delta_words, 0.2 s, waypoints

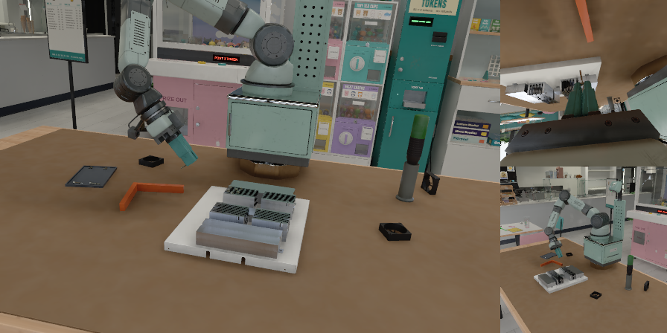R -127 322 952, 63 77 -7, 11 0 99, 6. Camera 428, 2 33 94, 100 -7 0

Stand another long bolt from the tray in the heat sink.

R right 53 up 10 near 21 cw 2 tipright 1 close 3
